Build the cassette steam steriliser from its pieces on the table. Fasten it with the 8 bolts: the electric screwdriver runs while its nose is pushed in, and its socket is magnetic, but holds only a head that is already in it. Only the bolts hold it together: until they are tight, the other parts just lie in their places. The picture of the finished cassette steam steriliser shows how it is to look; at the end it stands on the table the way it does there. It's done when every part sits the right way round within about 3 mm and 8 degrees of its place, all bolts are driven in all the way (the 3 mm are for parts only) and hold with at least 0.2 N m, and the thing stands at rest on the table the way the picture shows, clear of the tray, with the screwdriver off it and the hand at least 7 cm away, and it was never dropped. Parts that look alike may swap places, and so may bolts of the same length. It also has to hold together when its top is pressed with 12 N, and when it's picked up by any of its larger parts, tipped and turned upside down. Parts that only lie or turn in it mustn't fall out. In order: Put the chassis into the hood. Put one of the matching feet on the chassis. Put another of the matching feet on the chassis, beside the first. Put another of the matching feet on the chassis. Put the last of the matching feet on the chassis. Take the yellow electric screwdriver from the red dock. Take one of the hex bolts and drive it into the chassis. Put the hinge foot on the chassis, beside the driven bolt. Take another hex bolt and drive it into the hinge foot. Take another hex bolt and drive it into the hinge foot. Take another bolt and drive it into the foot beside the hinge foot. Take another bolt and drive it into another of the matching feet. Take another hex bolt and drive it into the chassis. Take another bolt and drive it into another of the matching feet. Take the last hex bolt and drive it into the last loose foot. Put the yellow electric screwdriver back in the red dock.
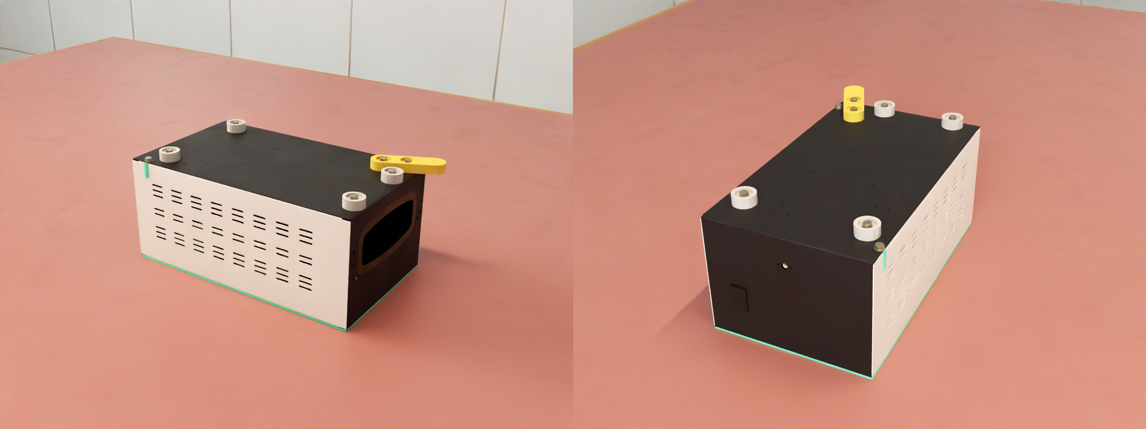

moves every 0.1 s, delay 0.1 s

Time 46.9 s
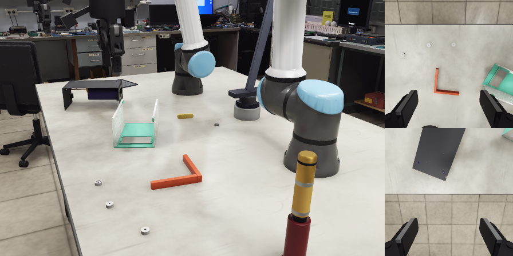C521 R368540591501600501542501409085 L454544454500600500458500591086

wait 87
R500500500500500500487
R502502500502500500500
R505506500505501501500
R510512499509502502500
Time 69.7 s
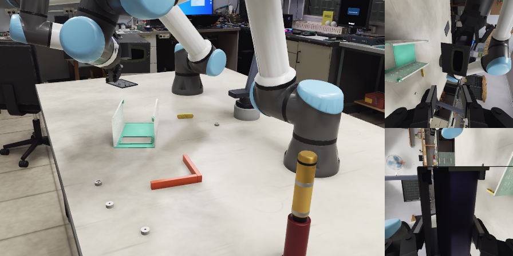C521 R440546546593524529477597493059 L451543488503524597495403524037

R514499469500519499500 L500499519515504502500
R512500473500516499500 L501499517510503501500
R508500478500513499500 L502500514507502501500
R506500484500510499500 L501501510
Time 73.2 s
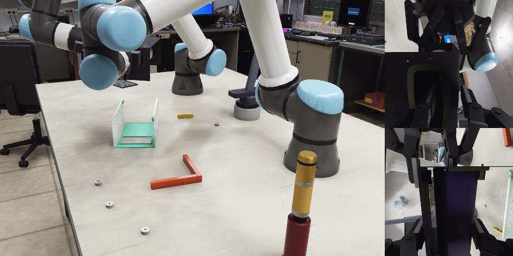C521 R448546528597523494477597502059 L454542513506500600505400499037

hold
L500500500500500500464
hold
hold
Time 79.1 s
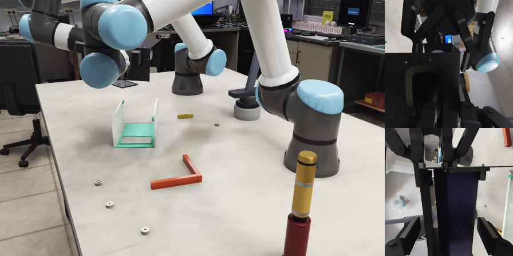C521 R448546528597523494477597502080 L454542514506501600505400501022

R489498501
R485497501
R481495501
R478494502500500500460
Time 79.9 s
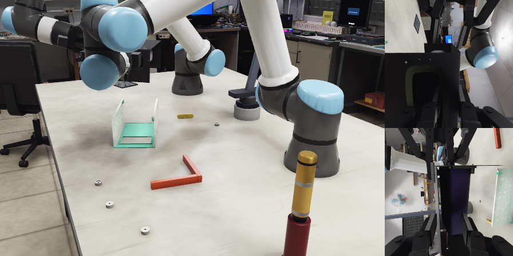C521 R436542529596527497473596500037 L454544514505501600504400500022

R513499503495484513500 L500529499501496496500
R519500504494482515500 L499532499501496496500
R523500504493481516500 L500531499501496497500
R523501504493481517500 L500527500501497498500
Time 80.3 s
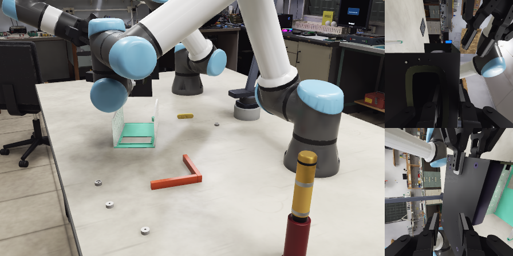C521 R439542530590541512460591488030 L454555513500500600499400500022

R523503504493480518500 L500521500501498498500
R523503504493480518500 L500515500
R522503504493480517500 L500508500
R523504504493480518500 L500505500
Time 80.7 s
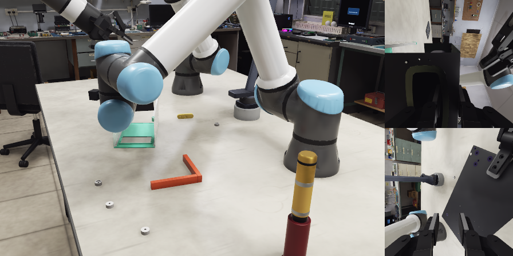C521 R450543533568566532446575462030 L454566513496499600496400499022

R523505503493480518500
R523505503492480518500
R521506503492481518500
R522506503492481518500
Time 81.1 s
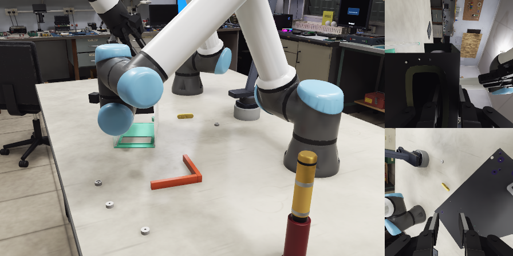C521 R459545534539583540444556438030 L454568513496500600496400499022

R523508503493480518500
R523508503493480518500
R523509502492480518500
R522509502492481517500
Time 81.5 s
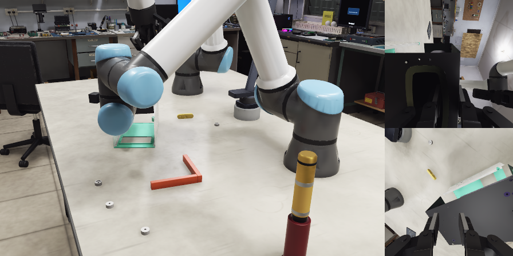C521 R468549535505593537454535418030 L454568513496500600496400499022

R522510502492481517500
R522511503492480518500
R522511503492480518500
R522512502493481517500
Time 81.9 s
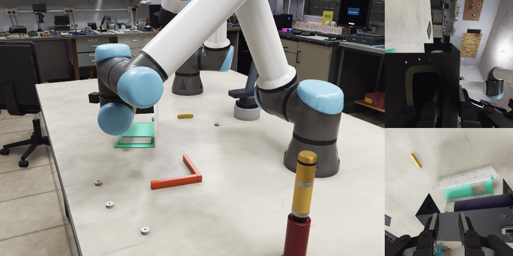C521 R478553536472593523474516405030 L454568513496500600496400499022

R520511502494483515500
R516510501495486512500
R512508501496490508500
R508506501497493506500
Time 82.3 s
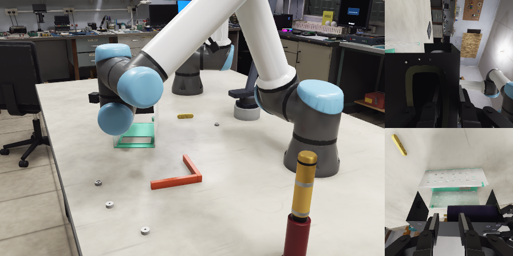C521 R486557536449586506496504400030 L454568513496500600496400500022

hold
hold
R500500500
hold
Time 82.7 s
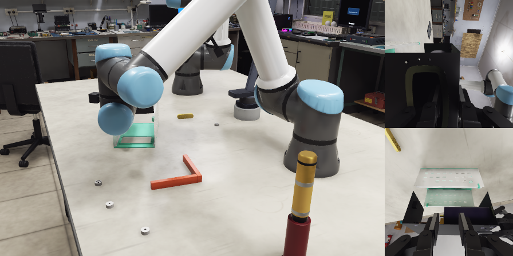C521 R488559537444583500502502400030 L454568513496500600496400500022

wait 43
L500500500
L500502500
L500504501
L500505502
L500506502502500500500
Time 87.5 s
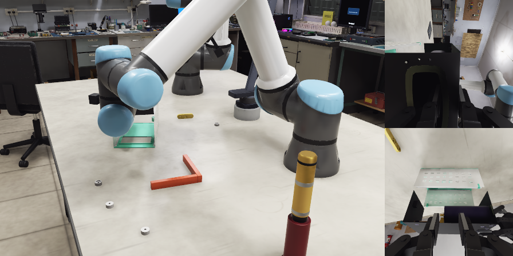C521 R488559537444583500502502400030 L454569513496500600496400500022

L501506501
L501505500
L500504500
hold
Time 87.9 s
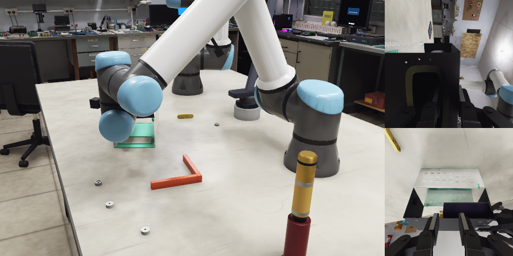C521 R488559537444583500502502400030 L454572514496499600496400499022

L500500500
hold
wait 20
L499499500
hold
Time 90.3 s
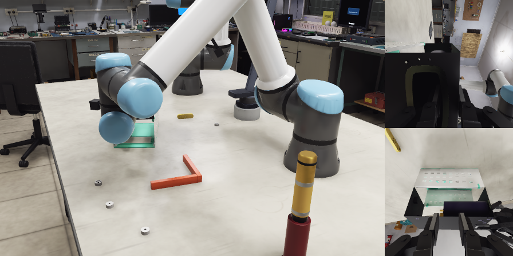C521 R488559537444583500502502400030 L454573513496499600496400499022

L498499500
L498500501
L499501501
L500502500502500500500
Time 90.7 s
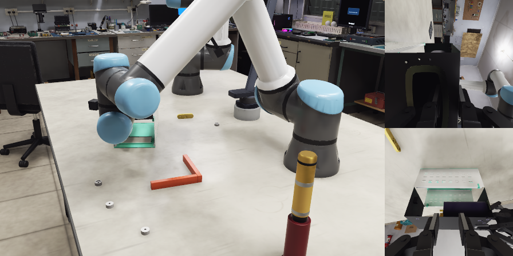C521 R488559537444583500502502400030 L453573514496499600496400499022

L500502500
L501503500501500501500
L502503500501500502500
L502504500501500502500
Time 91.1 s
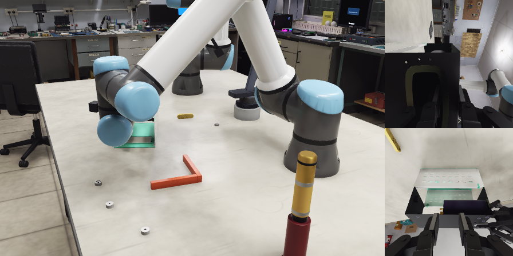C521 R488559537444583500502502400030 L453575514497499600497400499022

L502503500501501502500
L503502500501501502500
L502501500501500502500
L501500500
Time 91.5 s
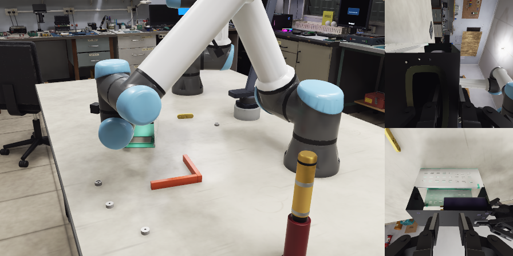C521 R488559537444583500502502400030 L454576514497499600500400499022

hold
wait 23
L500500500
L500501500
L501502500
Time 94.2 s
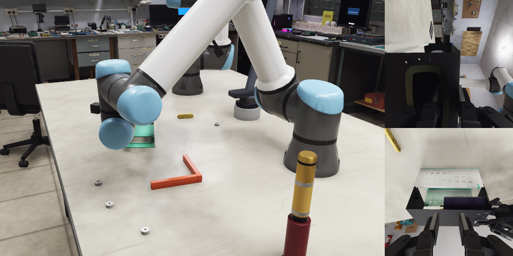C521 R488559537444583500502502400030 L454576514497499600500400499022

L500503500
L500504500
L500505500
L500505500
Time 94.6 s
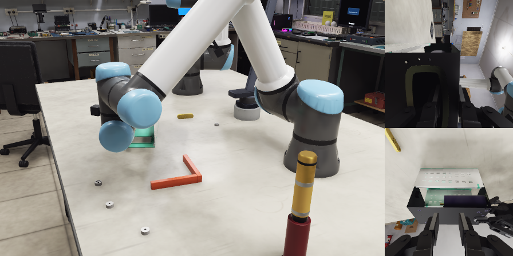C521 R488559537444583500502502400030 L454578514497499600500400499022

L500505499
L500504499
L500504500
L500504500
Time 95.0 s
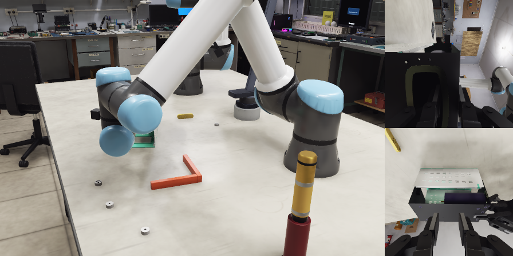C521 R488559537444583500502502400030 L454581513497499600500400499022

L501505500
L501505500
L500504501
L500504501
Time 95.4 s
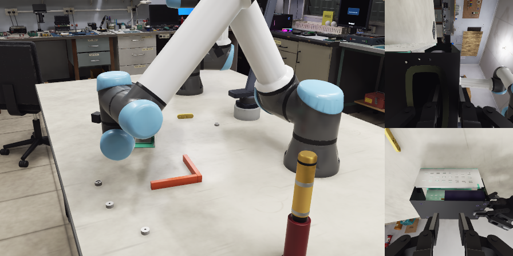C521 R488559537444583500502502400030 L454583513497499600500400499022

L500505500
L500505500
L501504500
L501504500
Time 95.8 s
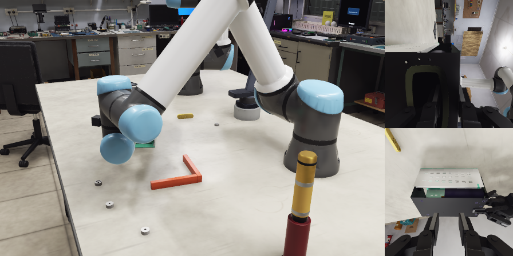C521 R488559537444583500502502400030 L454585513497499600500400499022

L500505500
L500505500
L500505500
L500504500
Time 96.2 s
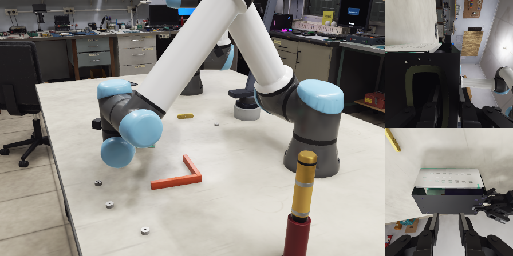C521 R488559537444583500502502400030 L454588513497499600500400499022

L500504500
L500505500
L500505501
L500504501
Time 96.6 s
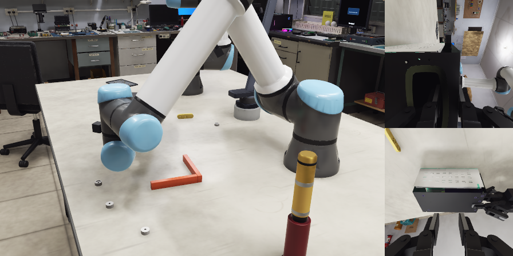C521 R488559537444583500502502400030 L454590513497499600500400499022

L500504501
L500505500
L500505500
L500504500
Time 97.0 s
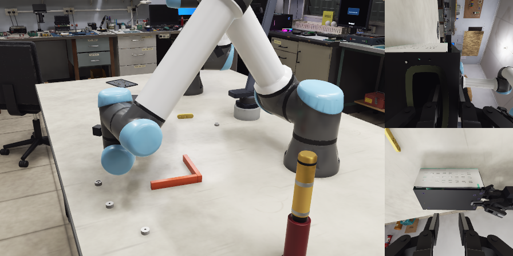C521 R488559537444583500502502400030 L454592514497499600500400499022

L500504501
L500504501
L500503500
L500502500
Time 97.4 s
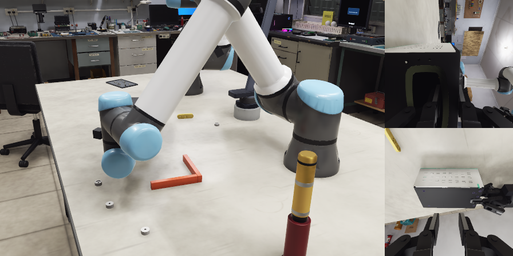C521 R488559537444583500502502400030 L454595514497499600500400499022

hold
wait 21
L500499501
hold
hold
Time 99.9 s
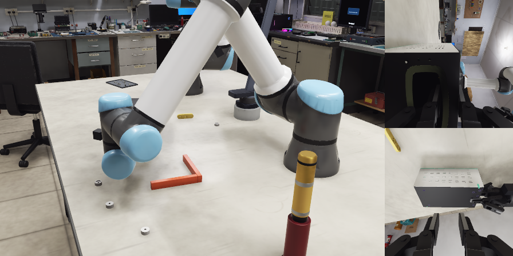C521 R488559537444583500502502400030 L454596514497499600500400499022

L501499500
hold
hold
L500500500
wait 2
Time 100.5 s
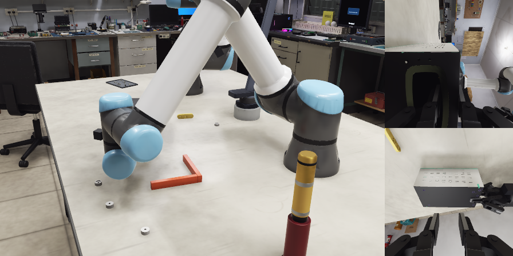C521 R488559537444583500502502400030 L454596514497499600500400499022

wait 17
L500500500501500500514
hold
hold
hold
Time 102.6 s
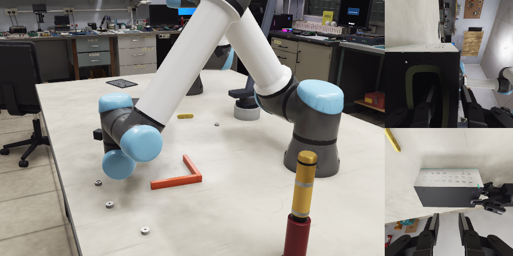C521 R488559537444583500502502400030 L454596514497498600500400499036

hold
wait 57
L500500499
L499500497
L500500493
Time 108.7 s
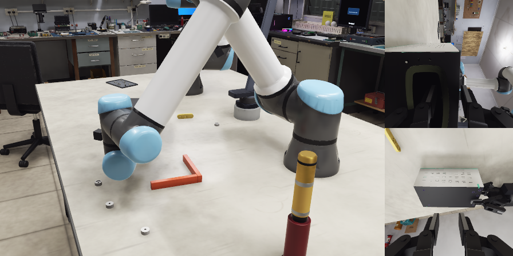C521 R488559537444583500502502400030 L454596514497498600500400498036

L501500489
L501499485
L500499482
L500495481
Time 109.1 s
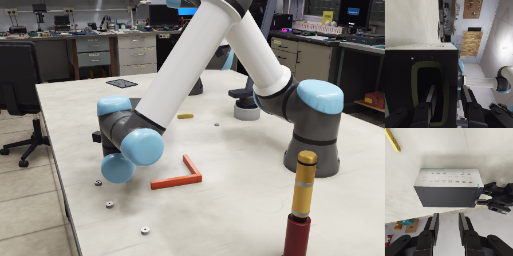C521 R488559537444583500502502400030 L455595509497498600500400498036

L500487482
L499480482498500500500
L499477482496500500500
L497479482492500499494
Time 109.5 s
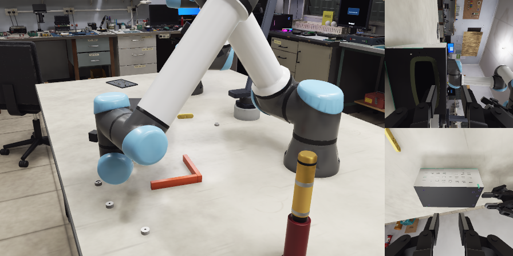C521 R488559537444583500502502400030 L455590501497499600500400499036

L496484481487500498500
L494490479481499498500
L493500477477498498500
L491506476474498498500
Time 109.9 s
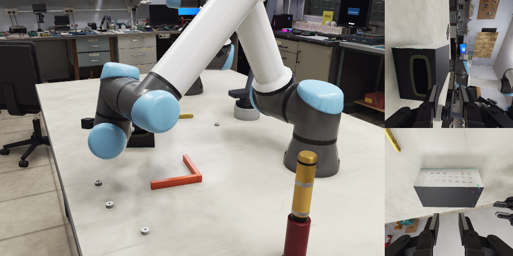C521 R488559537444583500502502400030 L453584493496518598498402518030

L491509475472497497500
L491509475472497497500
L491509474472497498500
L491509473471497498500
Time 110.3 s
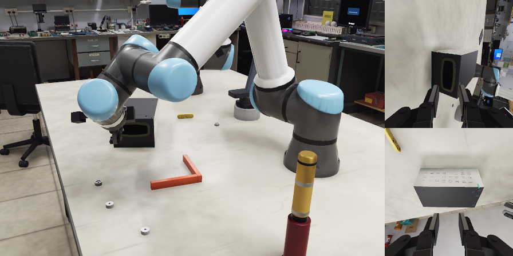C521 R488559537444583500502502400030 L450586483495549587493413549030

L491509474471498497500
L491509474471498497500
L491508474471498497500
L491508473471497498500
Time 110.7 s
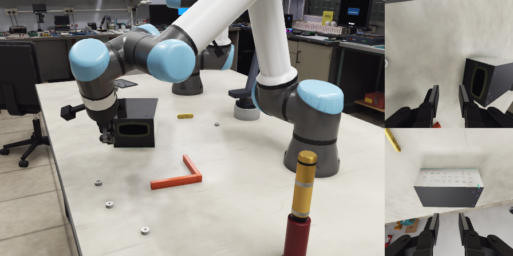C521 R488559537444583500502502400030 L445590470496583556487444582030

L491508474472498498500
L493507476474498497500
L494505480478498498500
L495504485483499499500
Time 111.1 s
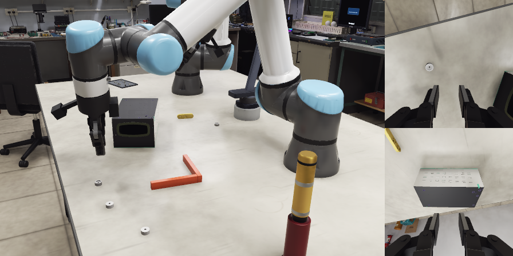C521 R488559537444583500502502400030 L442593458498598520482480596030

L497504490488500499500
L498503494492500499500
hold
hold
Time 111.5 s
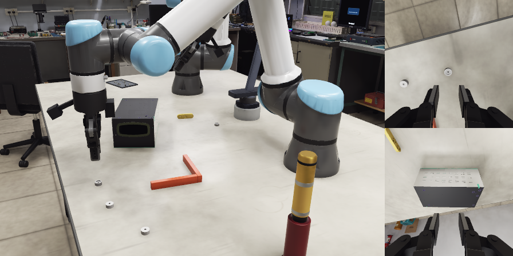C521 R488559537444583500502502400030 L440594454499600502481498598030

hold
hold
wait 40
L500501500500499500500
L500503500500496500500
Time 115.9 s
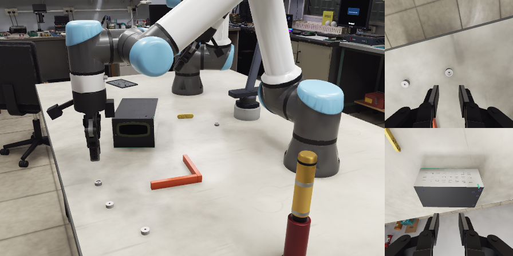C521 R488559537444583500502502400030 L440595453500600500481500598030

L500507500500493500500
L500511500500490500500
L501515501500488500500
L500519501500488500500
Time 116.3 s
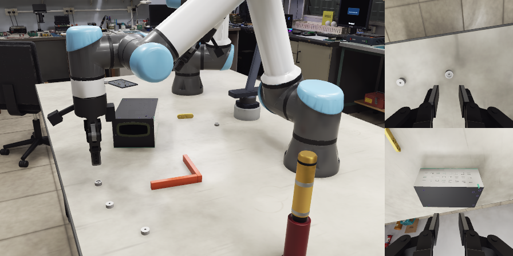C521 R488559537444583500502502400030 L440598453500600500469500595030

L500521500500489500500
L500519500500492500500
L501515500500496500500
L501511500
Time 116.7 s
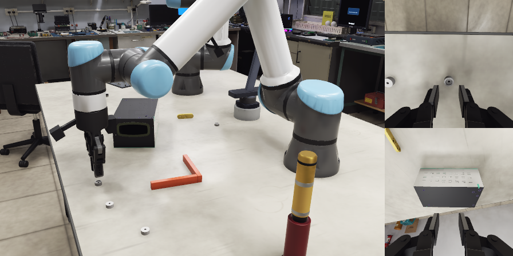C521 R488559537444583500502501400030 L440607454500600500456500590030

L500506499
L500503500
L500501500
hold
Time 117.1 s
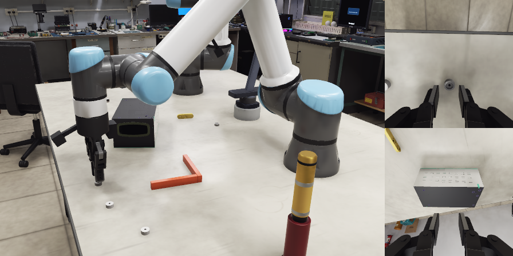C521 R488559537444583500502502400030 L440609453500600500456500590030

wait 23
L500502500
L499504500
L499506500
L500507500
L500506500
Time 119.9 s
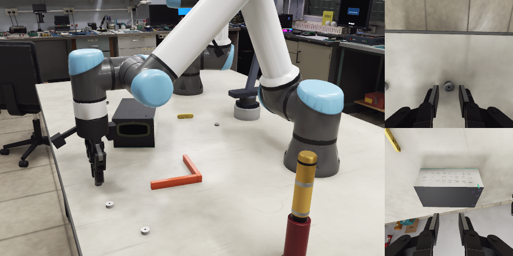C521 R488559537444583500502502400030 L440611453500600500456500590030

L500505500
hold
hold
L500500500500500500470
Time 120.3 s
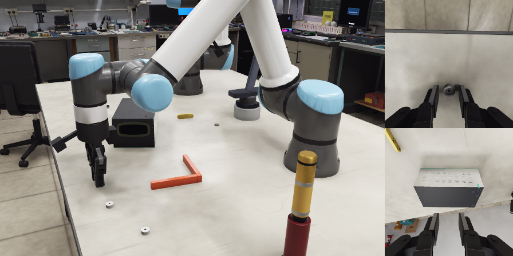C521 R488559537444583500502502400030 L440613453500600500456500590030

hold
hold
hold
hold
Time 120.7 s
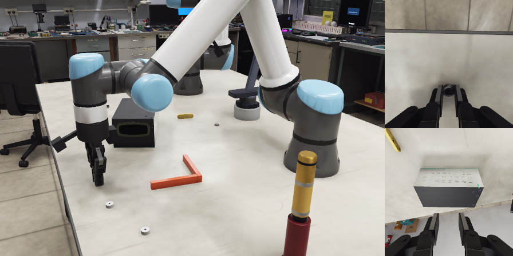C521 R488559537444583500502502400030 L440613453500600500456500590017

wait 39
L500500500
L500498500
L500494501
L500488503500501500500
L500483506500502500500
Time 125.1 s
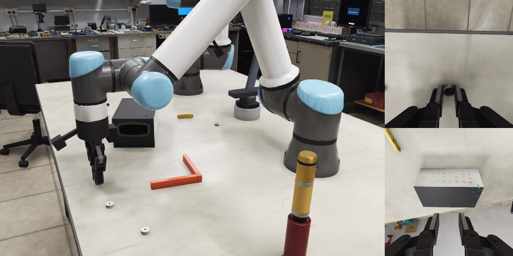C521 R488559537444583500502502400030 L440611454500600500456500590017

L501477513500505500500
L502474520500508500500
L502471528500511500500
L502472534500513499500
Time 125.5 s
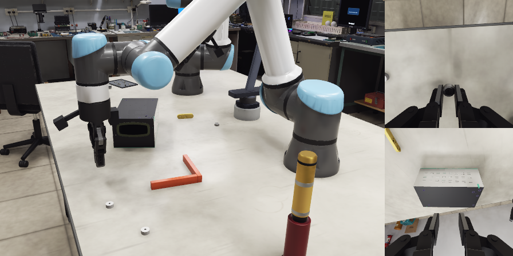C521 R488559537444583500502502400030 L441601460499600500464500593017

L503473540500515500500
L503475543500517500500
L503477546501518500500
L503479547501518499500
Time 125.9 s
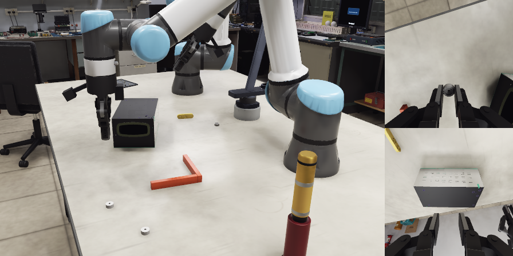C521 R488559537444583500502502400030 L442590478499600500488500599017

L503483547501518499500
L503486548501519500500
L503491545501517500500
L503497540500515500500
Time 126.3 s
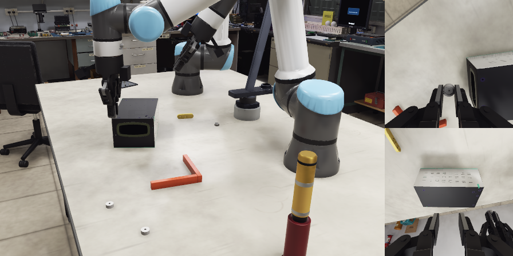C521 R488559537444583500502502400030 L443582499500600500515500599017

L502503531500512500500
L501507523501509500500
L501509513501505500500
L500509506
